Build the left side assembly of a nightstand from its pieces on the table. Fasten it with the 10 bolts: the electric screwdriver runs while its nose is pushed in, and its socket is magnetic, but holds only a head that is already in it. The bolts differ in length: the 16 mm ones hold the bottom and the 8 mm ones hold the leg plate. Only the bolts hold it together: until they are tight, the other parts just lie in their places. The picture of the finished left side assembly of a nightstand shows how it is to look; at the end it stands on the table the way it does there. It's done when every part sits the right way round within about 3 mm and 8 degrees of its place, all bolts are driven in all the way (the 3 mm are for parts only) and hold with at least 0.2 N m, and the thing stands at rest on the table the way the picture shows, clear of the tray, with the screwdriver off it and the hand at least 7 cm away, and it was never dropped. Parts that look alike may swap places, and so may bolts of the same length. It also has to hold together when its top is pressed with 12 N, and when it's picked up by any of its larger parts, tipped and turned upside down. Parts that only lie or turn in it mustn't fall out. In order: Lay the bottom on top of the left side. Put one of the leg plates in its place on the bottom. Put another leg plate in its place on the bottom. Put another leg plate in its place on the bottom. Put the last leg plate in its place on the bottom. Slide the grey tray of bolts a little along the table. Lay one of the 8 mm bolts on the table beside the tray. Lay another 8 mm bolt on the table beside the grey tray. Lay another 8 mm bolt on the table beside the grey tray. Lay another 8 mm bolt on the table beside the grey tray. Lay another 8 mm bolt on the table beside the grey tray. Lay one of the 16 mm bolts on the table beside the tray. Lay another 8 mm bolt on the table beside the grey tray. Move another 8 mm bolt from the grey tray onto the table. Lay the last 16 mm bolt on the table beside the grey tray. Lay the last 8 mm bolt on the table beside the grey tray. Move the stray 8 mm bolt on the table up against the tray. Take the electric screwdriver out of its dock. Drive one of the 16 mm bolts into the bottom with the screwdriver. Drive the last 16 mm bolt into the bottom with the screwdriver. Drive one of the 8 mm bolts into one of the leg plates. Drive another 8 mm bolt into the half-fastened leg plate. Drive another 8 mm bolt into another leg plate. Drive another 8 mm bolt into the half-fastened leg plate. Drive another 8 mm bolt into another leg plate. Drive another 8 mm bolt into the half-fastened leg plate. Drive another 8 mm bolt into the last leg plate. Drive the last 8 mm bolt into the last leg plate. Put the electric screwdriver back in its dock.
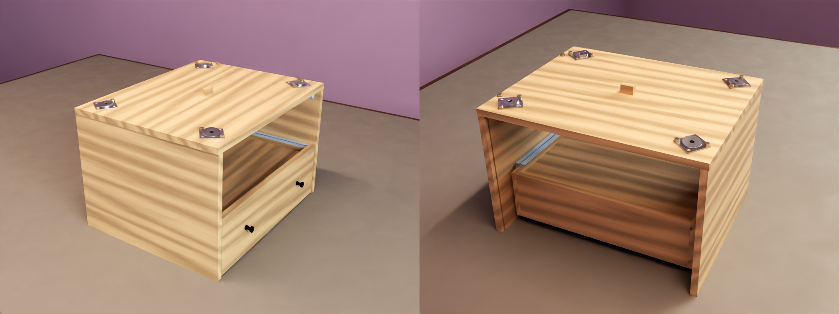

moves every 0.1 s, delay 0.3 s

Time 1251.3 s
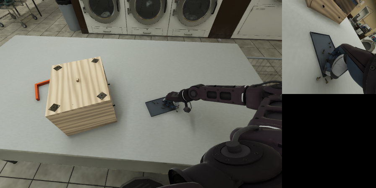C551 R538652352500600500416500554003t514528590i515552592m505537562r492534556l482533550e592568301 E474551

R502496498
R500494501t500501500i500499500
R500493506t500503499i500497499m500500499r500500499
R501494510t501506498i501494498m500500497r500500497l501500498
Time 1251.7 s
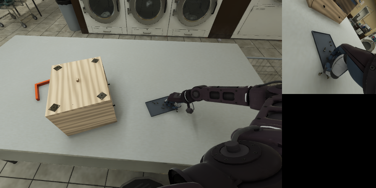C551 R540652351500600500416500554003t514528590i515552592m505537562r492534556l482533550e593566300 E474551

R501496507t500500501i500500501m500500501r501500500l501500500
Ri500502501r500500501l500500501
R499499500m500500502
hold
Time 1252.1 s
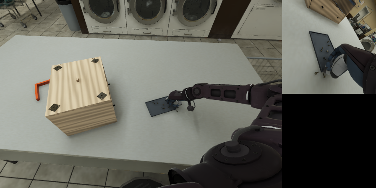C551 R541650353500600500416500554000t515530589i515549591m505537561r492534554l482533549e593566300 E474551

hold
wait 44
R498499500500493500500t500499500
R494499500500481500500
R490498500500472500500i499501500
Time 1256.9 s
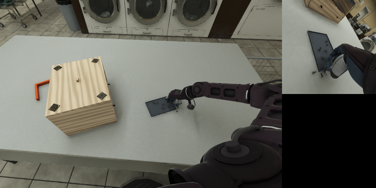C551 R541649354500600500416500554002t514529591i515551592m505536562r492534555l482533550e593566300 E474551

R489498500500469500500t500499500
R491500500500473500500i500501500
R495505498500483500500e488508508
R498506497500492500500
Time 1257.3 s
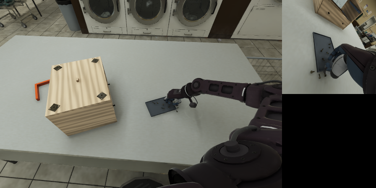C551 R540649354500600499406500533003t514528591i515551592m505536562r492534555l482533550e591569301 E474551

hold
hold
hold
hold
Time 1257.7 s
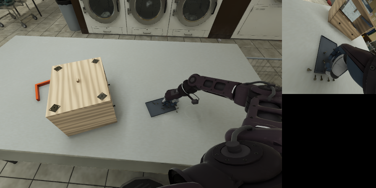C551 R538651353500600499400500506004t514527591i515552592m505536562r492534555l482533550e586574304 E474551

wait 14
R499501497
R499502494
R499502494
R500502496
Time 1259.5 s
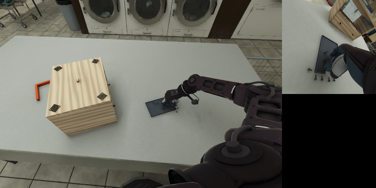C551 R538652353500600499400500506004t514527591i515552592m505536562r492534555l482533550e586574304 E474551

R502502498
R504501499
R505500499
R505499500
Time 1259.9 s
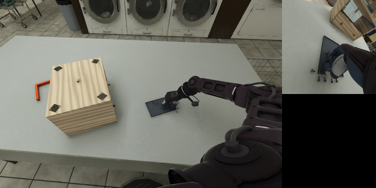C551 R538653351500600499400500505004t514527591i515552592m505536562r492534555l482533550e587574304 E474551

R504499500
R504499499
R503497500
R500494502t500501500i500499500
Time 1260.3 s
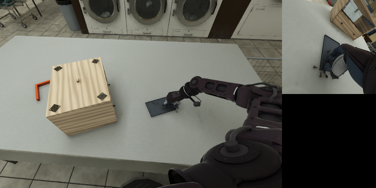C551 R540653351500600499400500505004t514527591i515552592m505536562r492534555l482533550e587574303 E474551

R497492506
R496493510i500499500
R497495509
R498498504
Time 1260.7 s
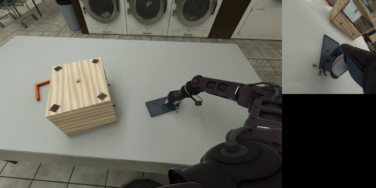C551 R541652352500600499400500505003t514528591i515551592m505536562r492534555l482533550e588573303 E474551

R499499500500500499500
hold
hold
hold
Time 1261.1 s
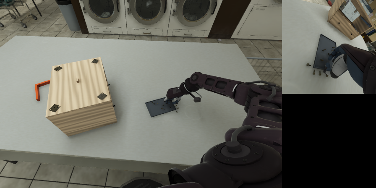C551 R540650355500600499400500506002t514528591i515551592m505536562r492534555l482533550e586574304 E474551

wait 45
R503499500500507500500
R511497502500519500500
R517495503500528500500
R519494503500531500500
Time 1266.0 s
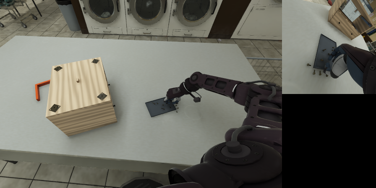C551 R540650355500600499400501507002t515528591i515551592m505536562r492534555l482533550e586573305 E474551

R518494503501531500500
R518494503501531500500
R518494502500530500500
R516495502500527500500
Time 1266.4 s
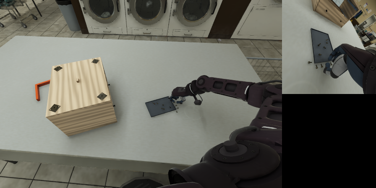C551 R547648357500600499410501544002t514528591i515551592m505536562r492534555l482533550e592568301 E474551

R514496502500525500500
R513496503500524500500
R514496503500525500500
R515496503500527500500
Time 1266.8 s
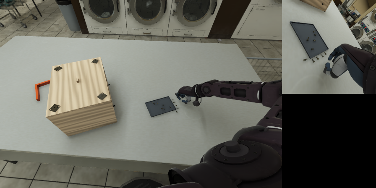C551 R555646358500600499436501577002t514528591i515551592m505536562r492534555l482533550e596561297 E474551

R516495503500529500500
R518494504501531500500
R519494504501531500500
R519495504500531500500
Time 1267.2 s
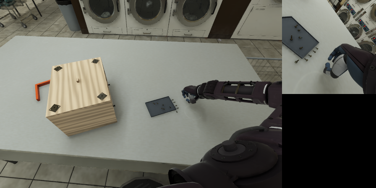C551 R561645360500600499468501595002t514528591i515551592m505536562r492534555l482533550e598559295 E474551

R518494504500532500500
R518494503500531500500
R518494503500531500500
R518495503500531499500
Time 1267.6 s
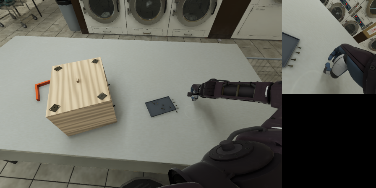C551 R569643362499600500513500599002t514528591i515551592m505536562r492534555l482533550e599557295 E474551

R518495503500531499500
R514496503500525500500
R507498501500513500500
R502499500500504499500
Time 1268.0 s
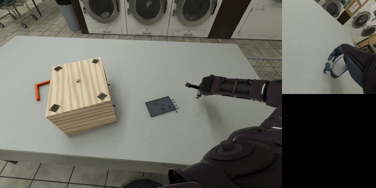C551 R577640364499600501555500583002t514528591i515551592m505536562r492534555l482533550e598559296 E474551

hold
hold
hold
hold
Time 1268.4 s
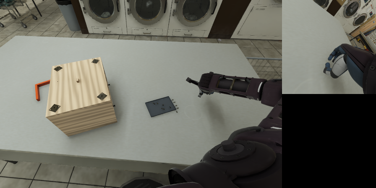C551 R581640365499600501569500572002t514528591i515551592m505536562r492534555l482533550e596561297 E474551

R499498499
R499491499e500492500
R499482500e500483501
R499476500e500476501
R499474499e500474500
R500475499e500475500
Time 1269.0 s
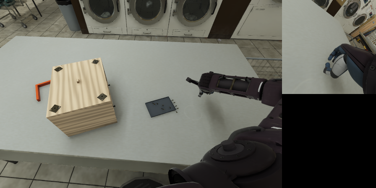C551 R580639364500600501569500572002t514528591i515551592m505536562r492534555l482533550e596562297 E474551

R500481499
R499490500e499490500
hold
hold
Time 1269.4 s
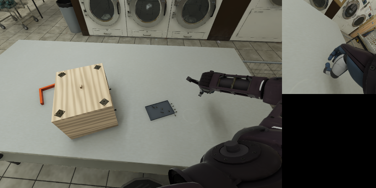C551 R580638365500600501569500572002t514528591i515551592m505536562r492534555l482533550e597560297 E474551

R499500499
hold
hold
hold
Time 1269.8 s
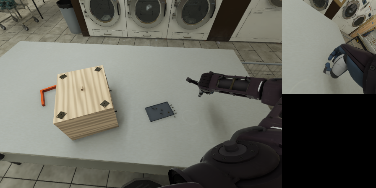C551 R580639365500600501569500572002t514528591i515551592m505536562r492534555l482533550e596560297 E474551

B501501500
B503508500
B507519500
B512531500
B516541500
B519549499
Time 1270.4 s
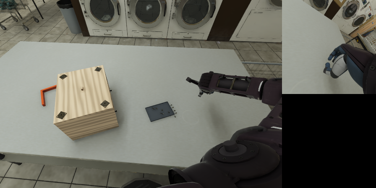C551 R580639364499600501569500572002t514528591i515551592m505536562r492534555l482533550e595560297 E474551

B522555499
B522557499
B522557500
B522556500
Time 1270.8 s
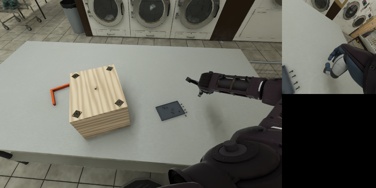C551 R580639364500600501569500572002t514528591i515551592m505536562r492534555l482533550e596560297 E474551

B520550500
B517543499
B513534499
B509523500
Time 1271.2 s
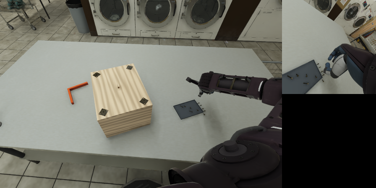C551 R581639365500600501569500572002t514528591i515551592m505536562r492534555l482533550e597560297 E474551

B504511500
hold
hold
hold
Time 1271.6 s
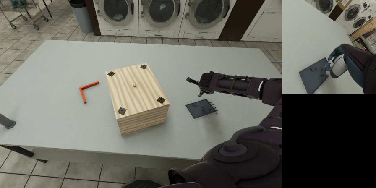C551 R581639365500600501569500572002t514528591i515551592m505536562r492534555l482533550e598560297 E474551

hold
hold
hold
hold
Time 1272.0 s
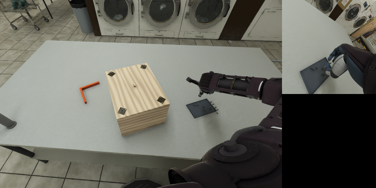C551 R580639365499600500569500572002t514528591i515551592m505536562r492534555l482533550e596560297 E474551

hold
hold
hold
hold
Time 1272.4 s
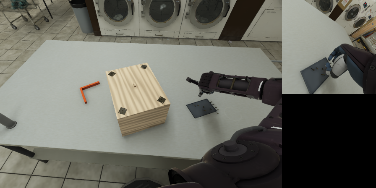C551 R580639365500600501569500572002t514528591i515551592m505536562r492534555l482533550e596560297 E474551

R499501499
R500515497
R502533495
R502545495
R502547496
R501541496
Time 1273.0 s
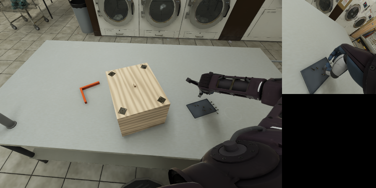C551 R581641364500600501569500572002t514528591i515551592m505536562r492534555l482533550e596561297 E474551

R500532496
R499519498
hold
hold
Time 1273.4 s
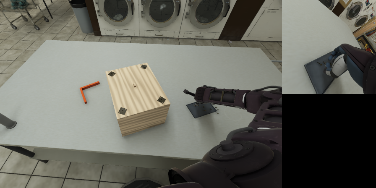C551 R582660362499600500569500572002t514528591i515551592m505536562r492534555l482533550e592572299 E474551

hold
hold
hold
hold
hold
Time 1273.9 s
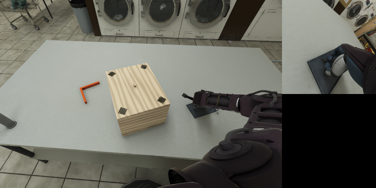C551 R582665362500600501569500572002t514528591i515551592m505536562r492534555l482533550e590576299 E474551

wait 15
R498500501
R496501502500501500500
R495501503
R496502503500501500500
R497502502500501499500
R498502501
R498502500
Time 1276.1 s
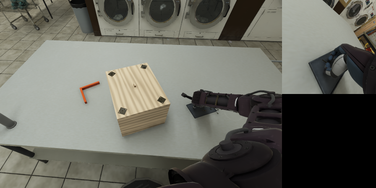C551 R581665363500600500570500572002t514528591i515551592m505536562r492534555l482533550e589577300 E474551

R499502500
R499503499
R499503499
R499503499
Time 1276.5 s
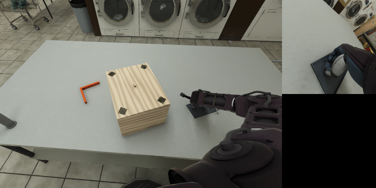C551 R580666364500600500570499571002t514528591i515551592m505536562r492534555l482533550e588578300 E474551

R500502499
R500501499
R499499499
hold
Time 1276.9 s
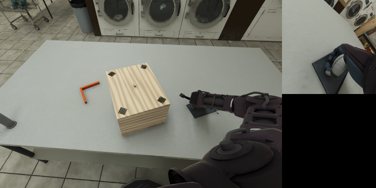C551 R580668364500600500570499571002t514528591i515551592m505536562r492534555l482533550e587579300 E474551

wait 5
R500500500
R500500501
R500500501500501501500t500504500i500495500
hold
Rt500504500i500495500
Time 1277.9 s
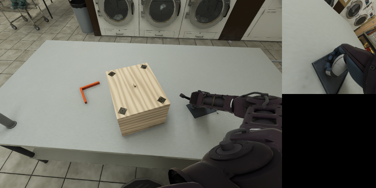C551 R580668364500600500570499571002t515528591i515550591m505536562r492534555l482533550e587580300 E474551

Rt500504500i501495500
hold
Rt500500499i500499500
R499501500t500502497i500498498m500500498r500500499l500500499
